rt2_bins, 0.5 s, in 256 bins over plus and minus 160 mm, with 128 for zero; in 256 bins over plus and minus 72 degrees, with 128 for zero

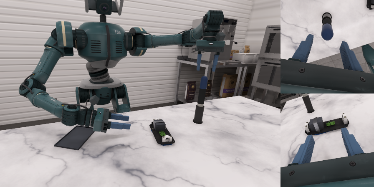R 518 -22 70, 26 95 -17, 96 -26 0, 56. L 511 361 271, 2 -1 -100, -58 -81 -1, 56. Base. Camera 1051 -213 373, -86 40 -31, 41 91 4

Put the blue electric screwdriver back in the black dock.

1 128 128 128 128 128 128 124 128 128 128 128 128 128 126 128 128 128
